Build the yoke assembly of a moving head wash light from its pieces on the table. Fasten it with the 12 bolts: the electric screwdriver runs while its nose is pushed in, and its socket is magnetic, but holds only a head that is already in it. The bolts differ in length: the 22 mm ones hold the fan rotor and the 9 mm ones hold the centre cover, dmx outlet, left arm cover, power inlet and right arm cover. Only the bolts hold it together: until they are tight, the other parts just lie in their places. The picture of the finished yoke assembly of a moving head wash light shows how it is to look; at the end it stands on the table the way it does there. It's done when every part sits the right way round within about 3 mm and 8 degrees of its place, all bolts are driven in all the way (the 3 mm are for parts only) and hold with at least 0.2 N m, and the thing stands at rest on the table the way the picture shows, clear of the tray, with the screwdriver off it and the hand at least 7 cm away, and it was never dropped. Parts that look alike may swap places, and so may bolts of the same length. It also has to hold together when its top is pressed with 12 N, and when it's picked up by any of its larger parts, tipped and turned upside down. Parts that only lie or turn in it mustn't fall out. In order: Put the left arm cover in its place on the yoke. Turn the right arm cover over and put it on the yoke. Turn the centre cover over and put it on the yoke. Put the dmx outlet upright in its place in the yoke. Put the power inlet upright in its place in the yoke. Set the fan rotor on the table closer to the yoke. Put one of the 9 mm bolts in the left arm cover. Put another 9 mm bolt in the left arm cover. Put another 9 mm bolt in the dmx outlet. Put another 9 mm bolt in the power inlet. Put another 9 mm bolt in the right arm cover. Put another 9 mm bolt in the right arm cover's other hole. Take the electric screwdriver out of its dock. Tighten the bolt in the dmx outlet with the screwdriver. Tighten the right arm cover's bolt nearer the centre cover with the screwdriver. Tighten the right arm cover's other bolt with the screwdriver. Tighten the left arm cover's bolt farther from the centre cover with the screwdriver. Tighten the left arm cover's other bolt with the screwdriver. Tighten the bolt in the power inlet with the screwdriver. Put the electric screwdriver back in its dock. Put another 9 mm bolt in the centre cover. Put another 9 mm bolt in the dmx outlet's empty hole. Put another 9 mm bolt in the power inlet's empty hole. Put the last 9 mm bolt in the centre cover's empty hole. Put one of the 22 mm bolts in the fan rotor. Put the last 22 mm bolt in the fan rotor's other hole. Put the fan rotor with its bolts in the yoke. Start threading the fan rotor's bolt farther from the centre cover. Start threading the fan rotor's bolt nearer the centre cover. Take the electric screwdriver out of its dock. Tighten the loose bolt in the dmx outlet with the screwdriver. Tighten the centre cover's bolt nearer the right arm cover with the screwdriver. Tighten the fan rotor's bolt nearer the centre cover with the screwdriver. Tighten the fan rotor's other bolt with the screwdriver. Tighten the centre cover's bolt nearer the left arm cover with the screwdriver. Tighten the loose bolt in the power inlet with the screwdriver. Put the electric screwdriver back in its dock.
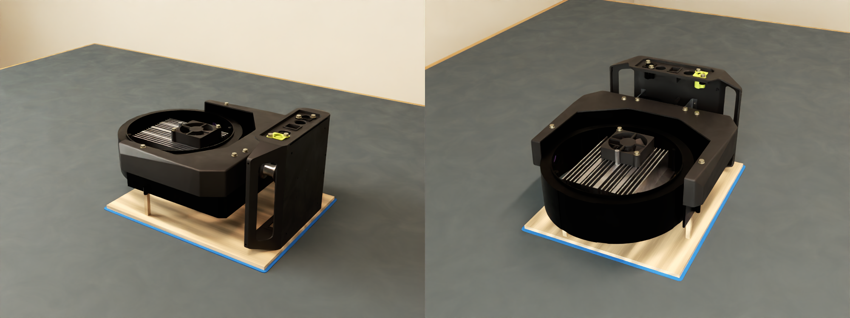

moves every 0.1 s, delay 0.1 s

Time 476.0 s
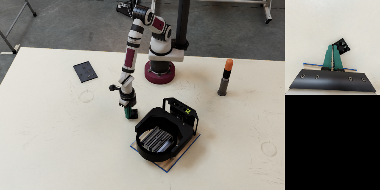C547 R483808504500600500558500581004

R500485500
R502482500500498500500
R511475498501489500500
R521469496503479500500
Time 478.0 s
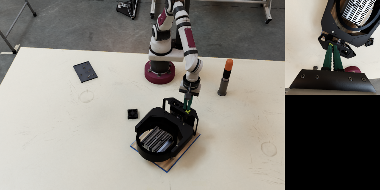C547 R548770483500600501405499532004

R502508499
R500504500
hold
hold
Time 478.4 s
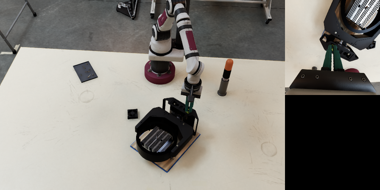C547 R549773482500600500404500529004

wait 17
R500501500
R500503500
hold
R501502500
hold
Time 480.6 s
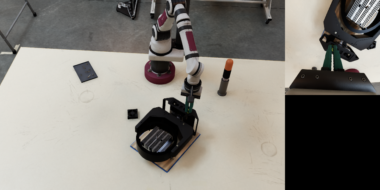C547 R549774482500600500404500529004

R500502500
hold
R500502500
hold
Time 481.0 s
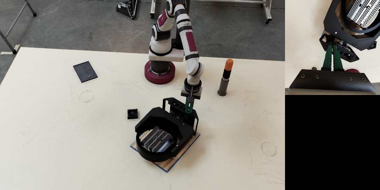C547 R549774482500600500404500529004

hold
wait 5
R499501500500497500500
R499501500500493500500
R500501500500492500500
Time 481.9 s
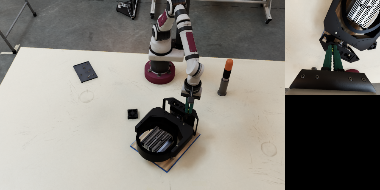C547 R549775482500600500404500528004

R500501500
hold
R500501499
hold
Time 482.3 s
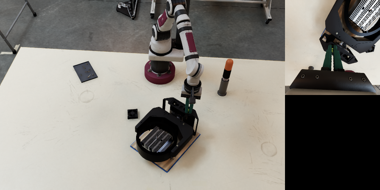C547 R549775482500600500402500521004

R501501500
hold
R500501501
hold
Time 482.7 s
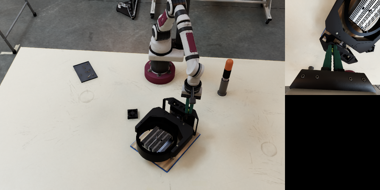C547 R549775482500600500402500521004

R499501501
hold
R500502500
R500502500501502500500
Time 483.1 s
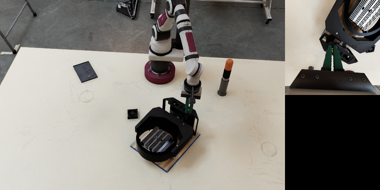C547 R549775482501600500402501521004

R500502500500505500500
R500502500500519500500
R500502500500538500500
R500502500500551500500
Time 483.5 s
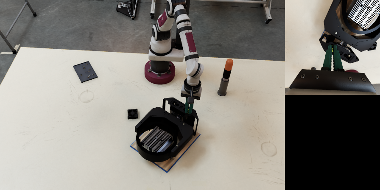C547 R549775482501600500406501533004

R500502500500555500500
R500502500501555500500
R500502500501555500500
R500502500500555500500
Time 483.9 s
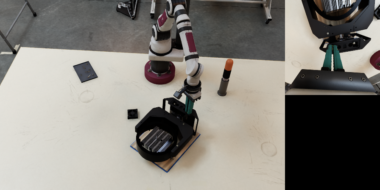C547 R550775483501600500446501584004

R500502500500555500500
R500502500500556500500
R500502500500556500500
R500502500500556500500
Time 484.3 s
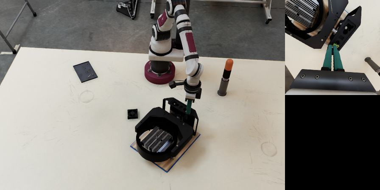C547 R551775483500600499533501594004

R500502500501556499500
R500502500501555499500
R500502500500555500500
R500502500500555500500
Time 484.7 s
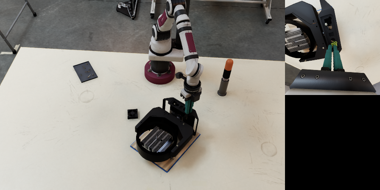C547 R552775483500600500591500540004

R500502500500556500500
R500502500500556500500
R500502499500556500500
R500502499500555499500
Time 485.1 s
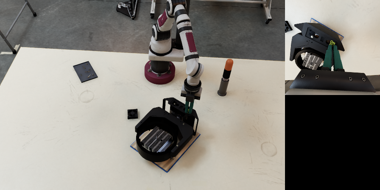C547 R552775482499600499592501462004

R500502499500555499500
R500502499500556500500
R500502500500556500500
R500502500500555500500
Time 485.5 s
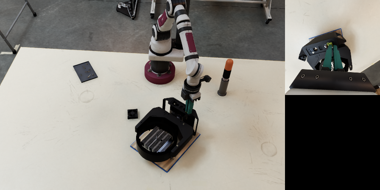C547 R551775481499600501536501407004

R500502500500555500500
R500502500500556500500
R500502500500556500500
R499502500500541500500
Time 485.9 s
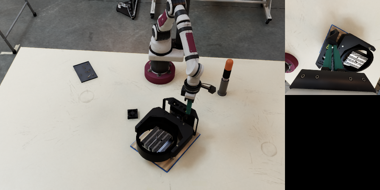C547 R550775481500600501467501406004

R500502500500520500500
hold
hold
hold
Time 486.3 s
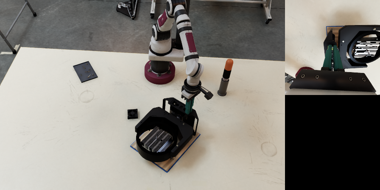C547 R550775481500600501427500432004

R500501500
R500500500
R500499500
hold
R500498500500507500500
R500498500500526500500
R500498500500541500500
R500498500500544500500
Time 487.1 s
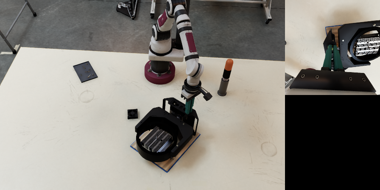C547 R550775481500600501417500445004

R500498500500535500500
R500498500500519500500
hold
hold
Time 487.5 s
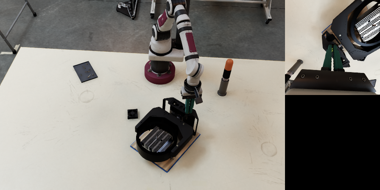C547 R549775482500600500400500491004

hold
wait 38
R500498500500500500514
R500498500500500500505
hold
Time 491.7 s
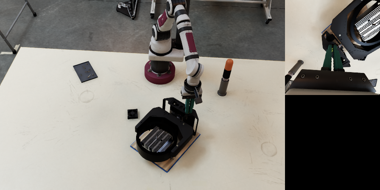C547 R549775482500600500400500491004

hold
R500498500
R500492500
R496487504501499499500
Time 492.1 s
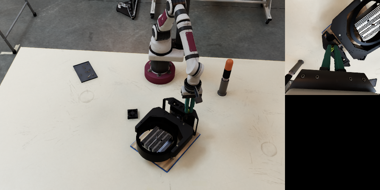C547 R549774482500600500400500491009

R486486514503495498500
R475490524504492496500
R465496530504490495500
R460500533504489495500
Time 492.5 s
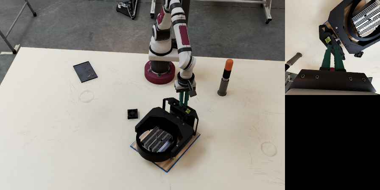C547 R544769487504600503401504485009

R458504534504489496500
R457507534504489497503
R457509534503489498500
R458511534502489498500
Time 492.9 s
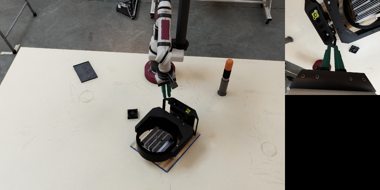C547 R526771500510599509406512470010

R458512534502489498500
R458512534502490499500
R457512533501490499500
R458513533501490500500
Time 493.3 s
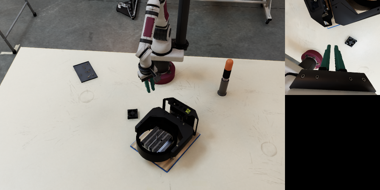C547 R509775514513598512412517456012

R458514534501489500500
R458513534501489500500
R458513534500489500500
R458513534500489501500
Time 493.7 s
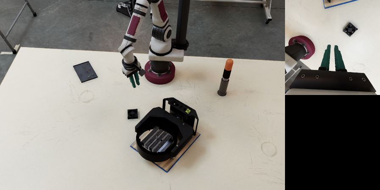C547 R489781529514598513421519442012

R458513533500489501500
R458512533500489501500
R459513533499488501500
R459513533499488501500
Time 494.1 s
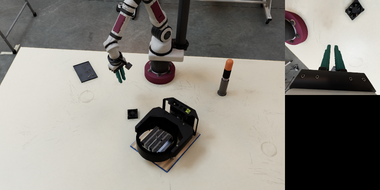C547 R472787543513598513431519430012

R458512534499489502500
R458512534499489502500
R458513534498489502500
R459513534498489503500
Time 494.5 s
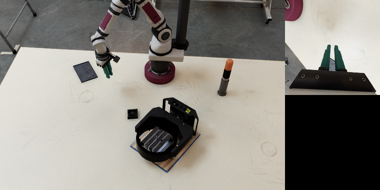C547 R454792557512599511444516419012

R460512535499489504500
R460512535499489504500
R460512536498489504500
R460512537498489505500
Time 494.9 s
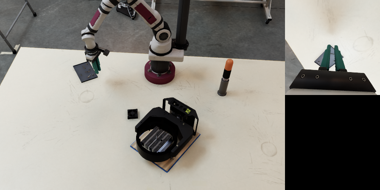C547 R438797571507599508457511411012

R460512538498489506500
R461511537498489507500
R462510534498489507500
R467510528499491507500
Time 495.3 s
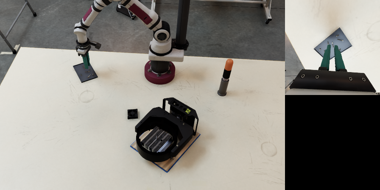C547 R422802586499600504471503404012

R476510518500494505500
R485508510500496504500
R493504505
hold
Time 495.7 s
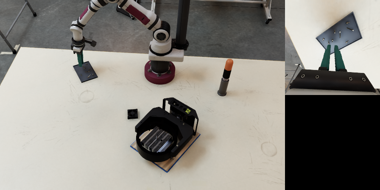C547 R413805593493600502479500402012

hold
hold
hold
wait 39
R505502499499501499500
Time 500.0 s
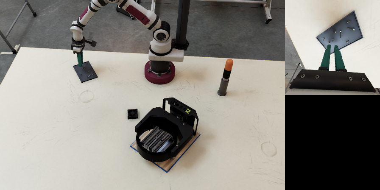C547 R413805593493600502479501402012

R512505497499502497500
R515507497499503496500
R514509497499503497500
R509510498
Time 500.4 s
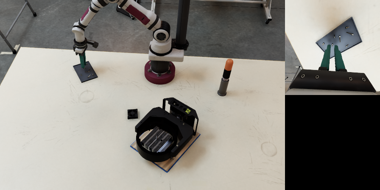C547 R418808592496600501476500403012

R503509499500500499500
R500507500
R500504500
R500502500
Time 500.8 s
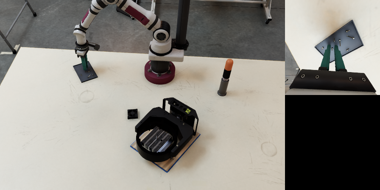C547 R419811592498600501475500403012

hold
hold
R500500500500500500488
hold
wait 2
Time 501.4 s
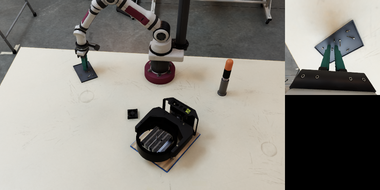C547 R419811592498600501475500403008

hold
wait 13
R500495500
R501488499500500499500
R509485490499499495500
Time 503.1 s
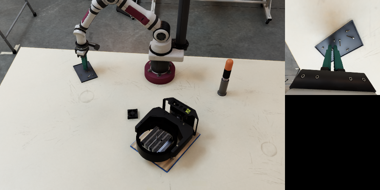C547 R419811592498600501475500403006

R519486479498498490500
R529489469498497485500
R534491462497497481500
R538494459496497480500
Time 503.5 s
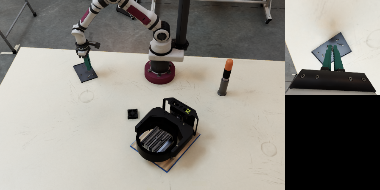C547 R428804582513599500478503402006

R540496459496496479500
R540498459496497479500
R539498458496497479500
R538499459497497479500
